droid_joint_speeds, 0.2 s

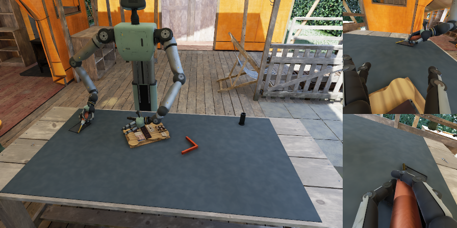R joints 13 59 -99 89 65 -17 136, 412 -383 45, 91 1 -42, 14 -94 30, 24, tips 0 -13 142, 23 -9 143, 0 29 147, -23 -1 145. L joints 36 25 -70 55 -38 44 102, 491 -22 93, 0 -98 -21, -100 0 0, 126, tips 0 76 145, 23 -102 130, 0 -74 147, -23 -102 129. Torso joints 871. Base. Camera 1806 437 987, -85 -8 -52, -9 100 0

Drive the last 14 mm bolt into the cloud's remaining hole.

[-0.09, -0.03, 0.14, -0.06, -0.02, 0.08, 0.64, 0.93, 0.000, 0.000, 0.000, 0.000, 0.000, 0.000, 0.000, 0.000, 0.000, 0.000, 0.000, 0.000, 0.00, 0.00, 0.00, 0.00, 0.00, 0.00, 0.00, 0.00, 0.000, 0.000, 0.000, 0.000, 0.000, 0.000, 0.000, 0.000, 0.000, 0.000, 0.000, 0.000, 0.000, 0.000, 0.000, 0.00]
